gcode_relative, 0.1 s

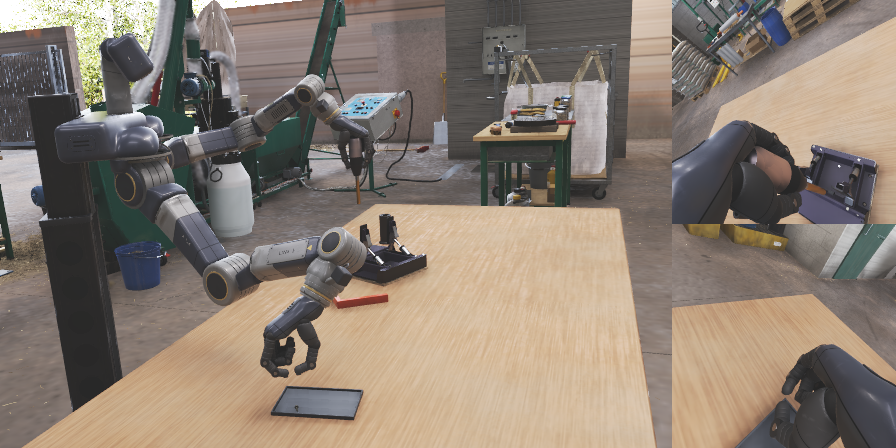R 313 -663 73, -2 -26 -97, -100 0 2, 2, tips 17 35 106, 18 59 108, 7 44 74, -10 40 66, -22 39 59. L 632 43 325, 1 1 -100, -99 17 -1, 27, tips 14 -24 125, 24 -66 125, 7 -65 125, -10 -43 56, -21 -42 51. Base. Camera 185 -1667 580, 21 95 -23, 97 -23 -6

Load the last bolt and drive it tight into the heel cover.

T1 G91 G1 X-0.5 Y-0.5 Z-0.2 A0.0 B0.0 C0.0 S1.7
T2 G91 G1 X-0.4 Y-0.4 Z0.1 A0.0 B0.0 C0.0 S12.4
M100 (base) 0.3 0.6 0.0
